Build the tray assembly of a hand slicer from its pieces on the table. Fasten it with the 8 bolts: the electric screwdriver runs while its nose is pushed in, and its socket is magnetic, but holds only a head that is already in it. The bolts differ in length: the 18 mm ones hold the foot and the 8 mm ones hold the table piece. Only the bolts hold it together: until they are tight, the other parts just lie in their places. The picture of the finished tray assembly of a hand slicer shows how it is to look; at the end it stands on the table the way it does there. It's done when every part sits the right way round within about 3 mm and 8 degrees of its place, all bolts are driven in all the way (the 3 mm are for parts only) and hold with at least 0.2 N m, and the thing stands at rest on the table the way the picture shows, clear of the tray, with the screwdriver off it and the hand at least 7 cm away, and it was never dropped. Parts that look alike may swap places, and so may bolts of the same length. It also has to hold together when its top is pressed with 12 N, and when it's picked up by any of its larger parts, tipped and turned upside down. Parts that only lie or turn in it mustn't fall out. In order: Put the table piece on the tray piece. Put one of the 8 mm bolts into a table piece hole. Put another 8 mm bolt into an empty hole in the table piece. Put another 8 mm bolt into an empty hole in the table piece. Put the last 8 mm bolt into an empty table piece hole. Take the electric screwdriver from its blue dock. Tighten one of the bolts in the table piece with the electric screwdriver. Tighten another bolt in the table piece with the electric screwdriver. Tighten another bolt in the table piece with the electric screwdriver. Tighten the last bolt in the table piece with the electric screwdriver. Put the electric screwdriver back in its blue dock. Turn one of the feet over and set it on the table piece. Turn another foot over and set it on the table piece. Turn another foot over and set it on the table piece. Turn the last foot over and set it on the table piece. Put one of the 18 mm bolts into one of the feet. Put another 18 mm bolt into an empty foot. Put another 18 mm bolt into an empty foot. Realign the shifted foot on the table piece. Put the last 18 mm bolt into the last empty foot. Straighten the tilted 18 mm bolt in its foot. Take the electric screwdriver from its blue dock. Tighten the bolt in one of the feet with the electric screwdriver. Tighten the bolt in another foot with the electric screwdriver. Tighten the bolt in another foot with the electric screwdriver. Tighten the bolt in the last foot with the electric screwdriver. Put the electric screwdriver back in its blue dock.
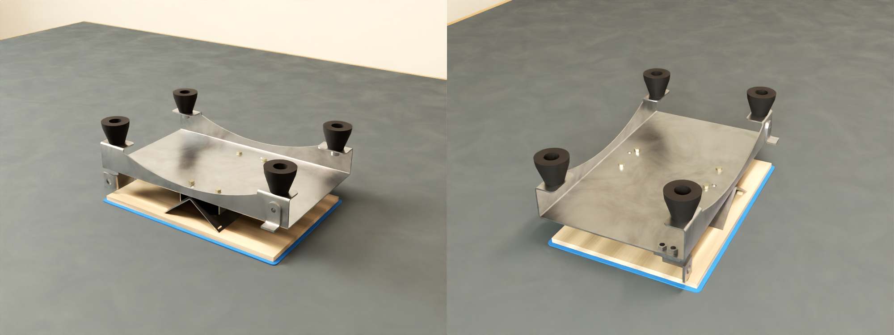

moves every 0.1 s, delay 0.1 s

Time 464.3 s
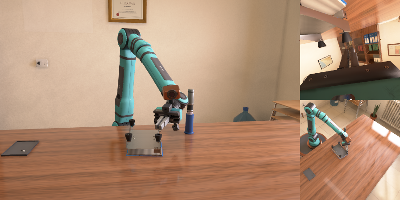C512 R509573478460524411591498459006

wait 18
R500501501
R499503501
R499506501
R499506501
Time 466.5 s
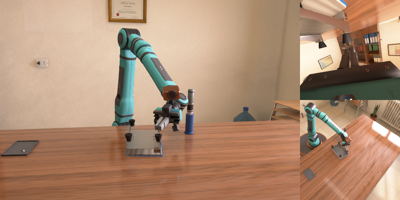C512 R509574478460524411591498459006

R500505501
R500504502
R500503501
R500502501
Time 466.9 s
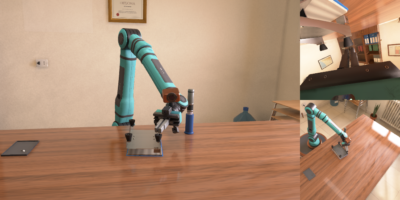C512 R509576478460524411591498458006

R500502501
hold
R500501501
R500500501
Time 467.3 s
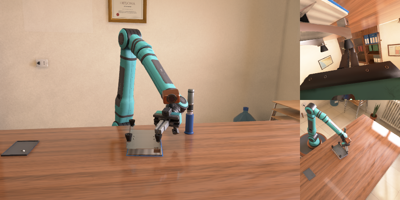C512 R509577478460524411591498458006

hold
hold
hold
hold
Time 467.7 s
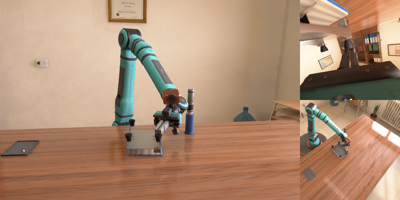C512 R509577478460523411591498458006

hold
hold
hold
hold
